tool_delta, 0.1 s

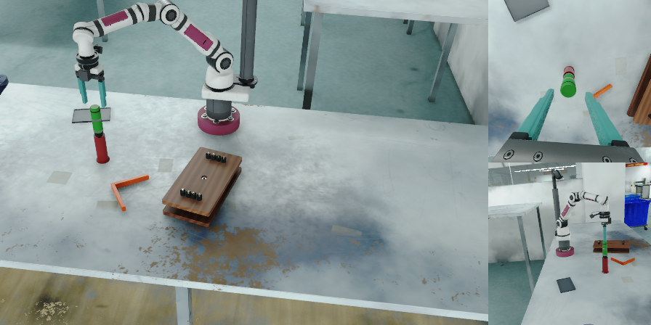R -465 941 1510, 0 100 0, 96 0 -28, 58. Camera 1191, 2 62 79, 100 -4 0

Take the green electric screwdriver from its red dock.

R501498523
